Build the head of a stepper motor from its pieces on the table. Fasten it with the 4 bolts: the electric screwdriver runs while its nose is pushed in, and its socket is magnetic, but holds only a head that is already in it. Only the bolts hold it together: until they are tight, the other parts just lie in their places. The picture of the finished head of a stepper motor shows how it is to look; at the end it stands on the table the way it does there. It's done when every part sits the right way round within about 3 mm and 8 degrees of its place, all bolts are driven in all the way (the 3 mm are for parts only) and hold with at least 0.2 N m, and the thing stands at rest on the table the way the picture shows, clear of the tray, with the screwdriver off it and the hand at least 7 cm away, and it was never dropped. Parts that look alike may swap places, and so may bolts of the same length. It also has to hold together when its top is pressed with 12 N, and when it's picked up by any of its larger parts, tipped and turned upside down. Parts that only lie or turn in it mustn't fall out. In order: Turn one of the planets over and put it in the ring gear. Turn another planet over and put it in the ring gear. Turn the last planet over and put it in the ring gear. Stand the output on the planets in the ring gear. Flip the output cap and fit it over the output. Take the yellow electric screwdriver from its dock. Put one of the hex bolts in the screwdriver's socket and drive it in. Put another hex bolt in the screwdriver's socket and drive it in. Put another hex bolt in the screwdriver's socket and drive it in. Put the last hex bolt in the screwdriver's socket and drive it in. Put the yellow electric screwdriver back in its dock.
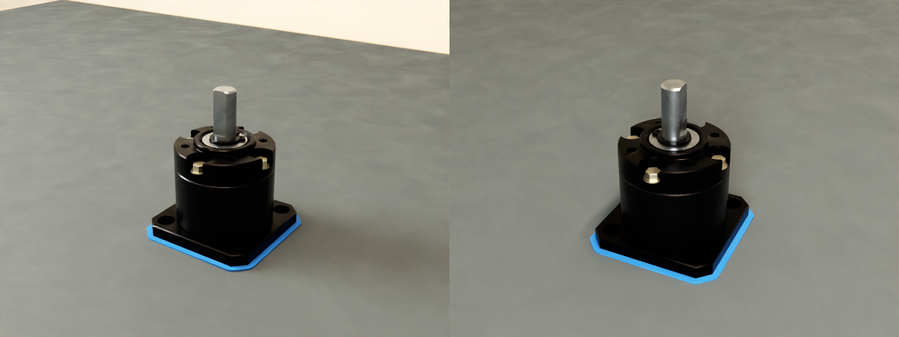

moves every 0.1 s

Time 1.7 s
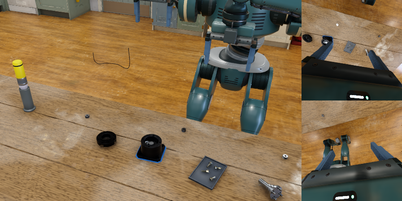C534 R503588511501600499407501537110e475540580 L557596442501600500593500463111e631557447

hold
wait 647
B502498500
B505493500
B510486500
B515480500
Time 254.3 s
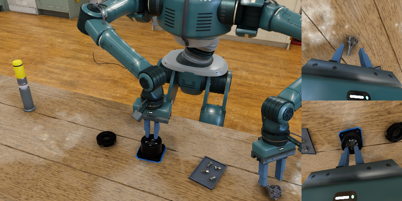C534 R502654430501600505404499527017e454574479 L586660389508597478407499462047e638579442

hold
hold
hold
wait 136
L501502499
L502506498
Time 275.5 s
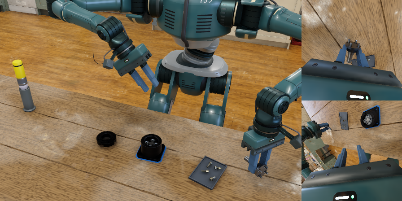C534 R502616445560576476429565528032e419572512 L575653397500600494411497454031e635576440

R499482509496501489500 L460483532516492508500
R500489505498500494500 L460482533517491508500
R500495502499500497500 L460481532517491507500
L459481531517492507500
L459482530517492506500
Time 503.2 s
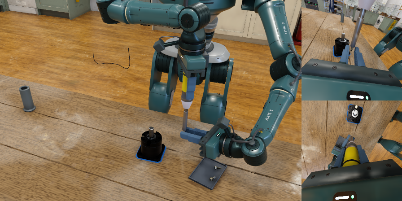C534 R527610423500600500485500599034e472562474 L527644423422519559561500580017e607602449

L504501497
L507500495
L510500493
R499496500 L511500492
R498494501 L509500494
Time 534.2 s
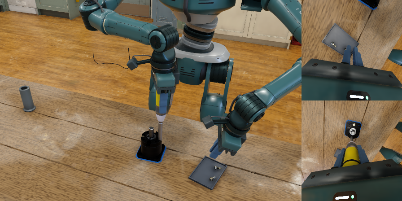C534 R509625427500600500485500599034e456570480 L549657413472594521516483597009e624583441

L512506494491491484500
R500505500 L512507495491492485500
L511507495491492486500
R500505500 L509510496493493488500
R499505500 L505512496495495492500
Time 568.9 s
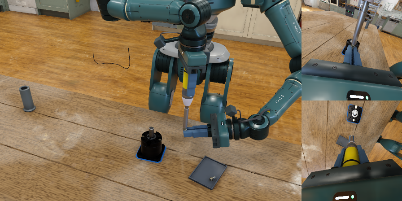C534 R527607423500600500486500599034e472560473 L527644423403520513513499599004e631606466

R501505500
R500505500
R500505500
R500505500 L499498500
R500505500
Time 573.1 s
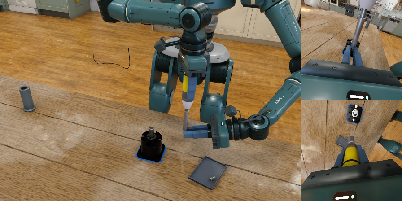C534 R528610423500600500485500599034e472561473 L527644423403520513513500599014e630606466

R500499499 L500500501
L502502501
L504502500
L508501500
L511500499
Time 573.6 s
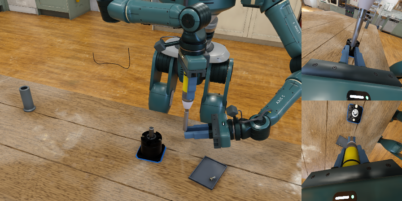C534 R528610423500600500485500599034e472561473 L528644423403520513513500599017e631606466

R499497500 L513500499
R498494500 L512500499
R494493500 L508500500
R486493500 L503500500
R474499500
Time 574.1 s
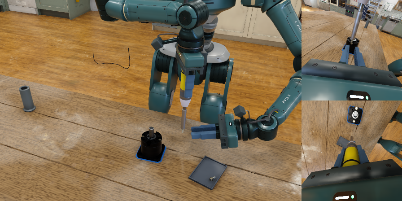C534 R525608423500600499485501599034e470560474 L533644423403520513513499599017e634605467

R462506500
R455513500
R453517500
R462518501e476513513
R472518501
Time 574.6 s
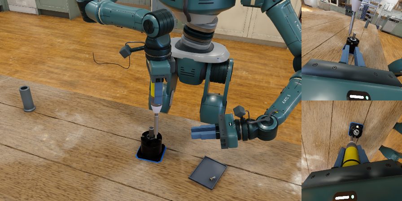C534 R504614423501600499486501599034e455565480 L533644422403520513513500599017e634605467

R485514500
R493509499
hold
R501501500
hold
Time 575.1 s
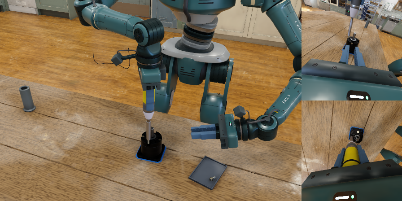C534 R500619423500600499485501599034e453567481 L533644422403520513513500599017e634605467

hold
R500498500
hold
hold
hold
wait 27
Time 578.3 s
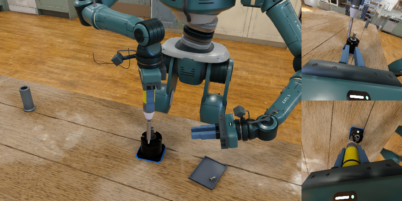C534 R500619423500600500485501599034e453567481 L533644422403520513513500599017e634605467

hold
hold
hold
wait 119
R500500501
R500502501
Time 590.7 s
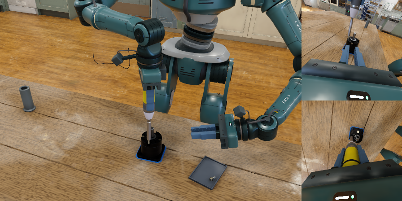C534 R500619423500600500485501599034e453567481 L533644422403520513513500599017e634605467

R500503501
R499503500
R500503499
R500503499
R501502500
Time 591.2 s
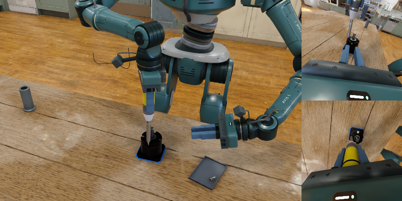C534 R500621423500600500486500599034e453568481 L533644423403520513513500599017e634605467

R501503500
hold
hold
hold
hold
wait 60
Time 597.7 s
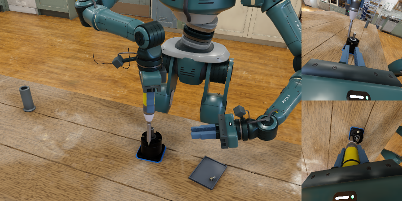C534 R500621423500600500485500599034e453568481 L533644423403520513513500599017e634605467

hold
hold
hold
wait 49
R500497500
R500496500
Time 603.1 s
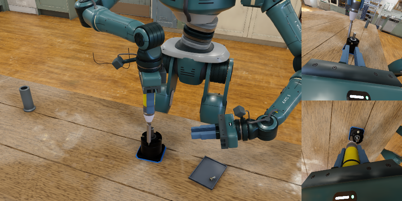C534 R500621423500600500485500599034e453568481 L533644422403520513513500599017e634605467

R500495500
hold
R500500500
R500502500
R500503501
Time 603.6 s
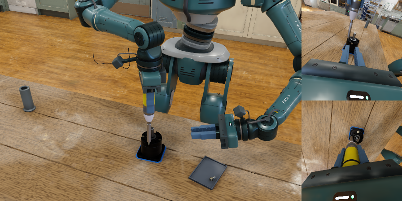C534 R500621423500600500485500599034e453568481 L533644422403520513513500599017e634605467

R501502500
hold
hold
R500499500
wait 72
L500500500500500500492
R500500500 L501501499500500499500
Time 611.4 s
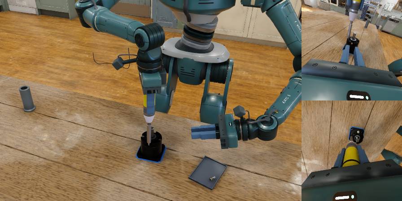C534 R500622423500600500485500599034e453568481 L533644422403520513513500599012e634605467

L502502498501499497500
R500502500 L503503495503499492500
R501504500 L503504493505498488500
R501505500 L504506491507497485500
R500505500 L505507492507496483500e506478480
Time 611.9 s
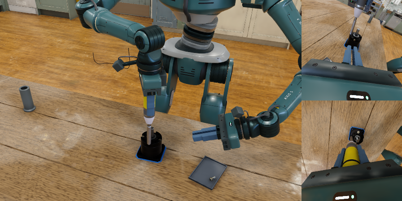C534 R500623423500600500486500599034e453569481 L534646420407534512509491599007e636600463

R500506501 L505508491507496482500
R499507500 L506508490507495481500
R500506500 L506508490507495482500
L507508490506494482500
R500505501 L506508490506494482500
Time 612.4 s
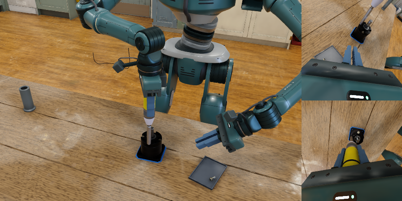C534 R500624423500600500485500599034e454570481 L537650415421561510496478598007e636589453

L507508489506493482500
L507508490505492482500
R500506500 L507508490505492481500
L507507490504492481500
L508507489504491482500
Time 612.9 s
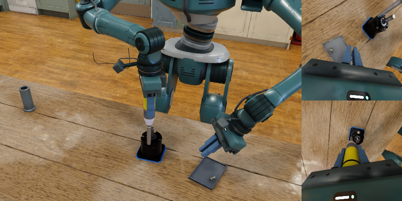C534 R500625423500600499485501599034e453570482 L541654410444582507475475593007e630582445

L508507489503490482500
L508507490503490482500
L508506490502491483500
R500505500 L508506490501491482500
L508506490500490482500
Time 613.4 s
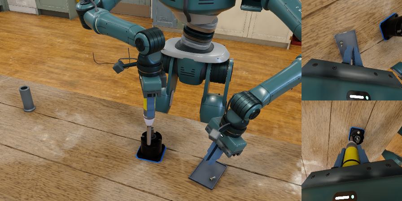C534 R500625423500600500485500599034e453570482 L546658405471596504452482586007e622579439

R500506500 L507506490500490483500
L508508491500490484500
L507509492499492486500
L505511495499494490500
L502512496499497494500
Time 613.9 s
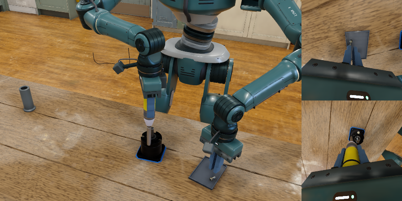C534 R500625423500600500485500599034e454570482 L549662401496600500437497578007e611579435

R500505500 L501510498500498497500
L500507500
hold
R500505500
hold
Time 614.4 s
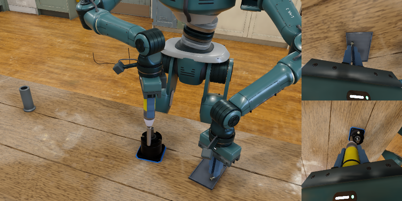C534 R500626423500600500485500599034e454570482 L549665400499600500435499576007e609581435

R500505500
R500505500
hold
R501505500
hold
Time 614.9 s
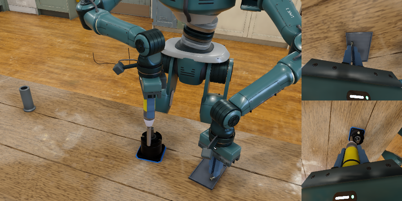C534 R500626423500600500484500599034e454570482 L549665400499600500435499576007e609581435

R501505500
R500505500
R500506500
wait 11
R500505500
R500503500
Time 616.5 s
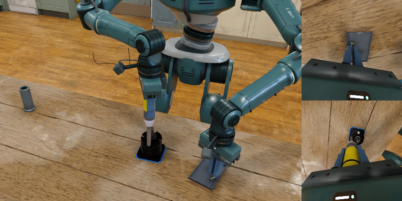C534 R500626423500600500485500599034e454570482 L549665400499600500435499576007e609581435

R500501500
R500498500
R500495500
R500493500
R500486499 L500500500
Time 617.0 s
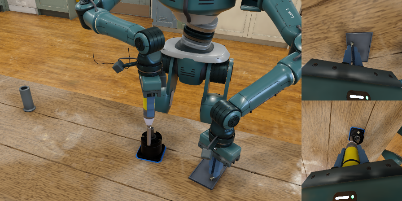C534 R500624423500600500486500599034e453570482 L549665400499600500435499576007e609581435

R500479499
R500482500
R500489500
R500495501
hold
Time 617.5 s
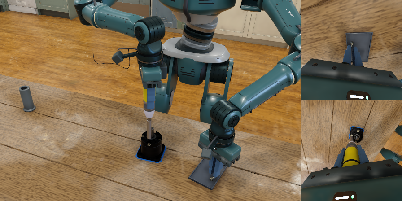C534 R500618423500600500485501599034e453566481 L549665400499600500435499576007e609581435

hold
hold
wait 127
L500500500500500500507
L499501499
L498503497
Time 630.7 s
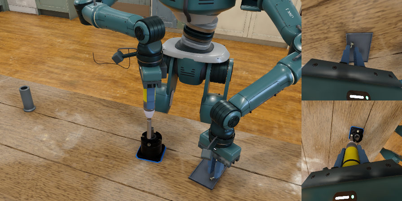C534 R500618423500600500485501599034e453566481 L549665400499600500435499576014e609581435

L498505497
L498506497
L499506498
L500505499
L500504501
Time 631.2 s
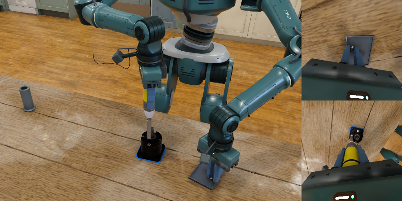C534 R500618423500600500485501599034e453566481 L548668399499600501435499576014e606582436

L500502501
hold
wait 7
L500500500500500500494
hold
hold
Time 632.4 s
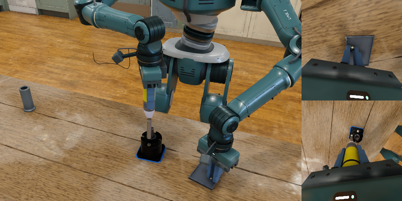C534 R500618423500600500485501599034e453566481 L548668399499600500435499576011e606583436

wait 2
L500500500500500500496
L500499500
L500497500
L499495501
L497493502
L496494503
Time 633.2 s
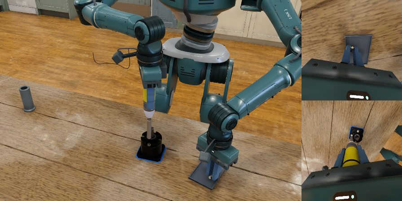C534 R500618423500600500485501599034e453566481 L547666400499600500435499576011e607582436

L496499503
L497504504
L498506503
L500505501
L500504500
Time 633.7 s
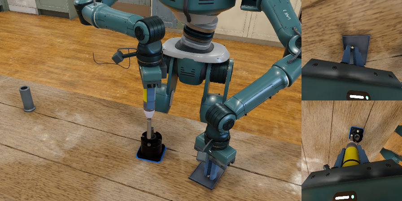C534 R500618423500600500485501599034e453566481 L547668401499600501435499576011e606583436

L500503500500500500514
L500501500500500500504
hold
hold
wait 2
L501498501
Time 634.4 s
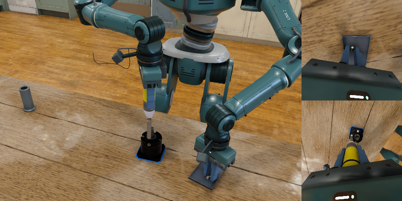C534 R500618423500600500485501599034e453566481 L546669401499600501435499576015e605583436

L501496501
L502494502
L503491502
L503491502
L502494501
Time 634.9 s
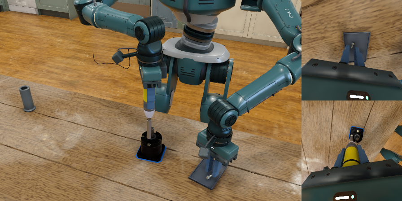C534 R500618423500600500485501599034e453566481 L548665402499600500435499576015e608581436

hold
hold
L500500501
hold
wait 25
L500500500500500500495
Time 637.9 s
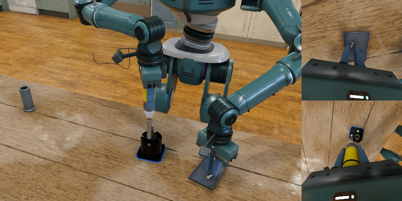C534 R500618423500600500485501599034e453566481 L548665402499600501435499576015e609581436

L500501500
L500504500500501500500
L500507500500502500500
L500508500500503500500
L500508499
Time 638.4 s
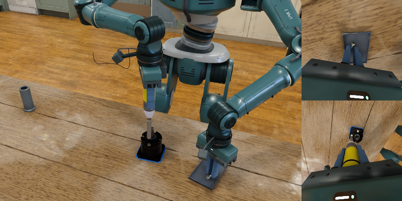C534 R500618423500600500485501599034e453566481 L548668402499600501438499578010e608582436

L500507499
L500505500
L500503500
L500502500
hold
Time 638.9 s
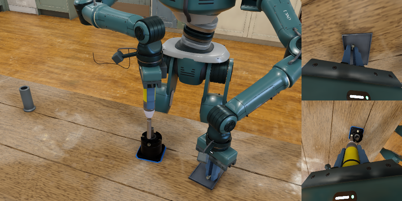C534 R500618423500600500485501599034e453566481 L548670401499600500438499578010e607583436

hold
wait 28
R503497500 L500500501500500500490
R508495500
R517490500 L500500500
R528484500
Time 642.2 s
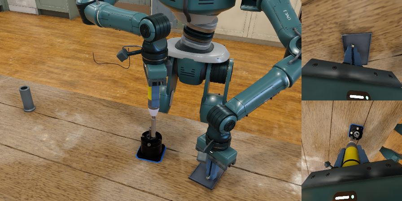C534 R505615423500600500486500599034e455566480 L548670402499600501438499578004e607583436

R538479500 L500499500
R544476501 L500496500
R542478502 L499491500500501501500
R534484502 L498486501501502502500
R524492501 L497485503502504505500
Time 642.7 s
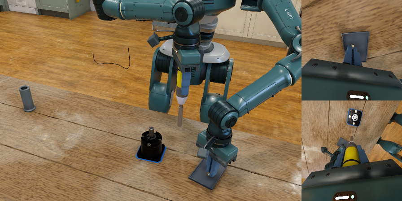C534 R525606423500600500485500599034e468560474 L547666402497600501439497580004e608582436

R513497500 L495486504503507509500
R506500500 L493490506503509512500
L492494509504511514500
L491495510504512515500
L490495510503512516500
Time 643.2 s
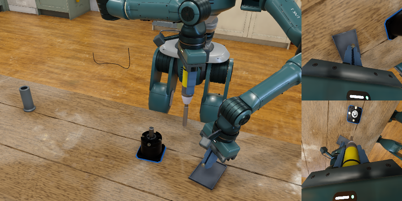C534 R527606423500600500485500599034e471560473 L543661406475596510458480588004e616582438

L490495509503511516500
L491495510502511517500
L491494510501511517500
L491494510501511517500
L491494509501511517500
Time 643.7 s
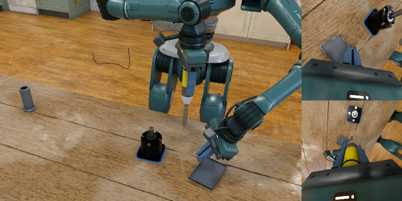C534 R527606423500600500485500599034e471560473 L538658411451585520484468594004e622585442

L492494509500510517500
L492493509499510518500
L492493509498509518500
L491493509498509518500
L491493509498509518500
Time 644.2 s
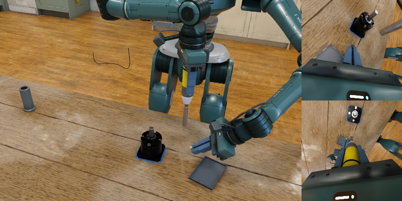C534 R527606423500600500485500599034e471560473 L534655415430566529510470595004e625591446

L491492509497508519500
L492492509497507519500
L493492509496507519500
L493493508496506519500
L493493509496505519500
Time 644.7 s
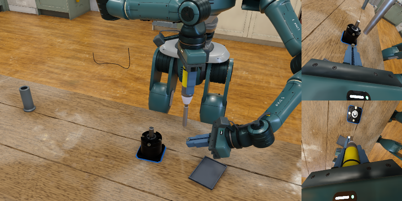C534 R527606423500600500485500599034e471560473 L530651420416541534530483594004e624599452

L493493509496505519500
L493492508495504518500
L494490506496503515500
L495490505497502511500
L498491503498501506500
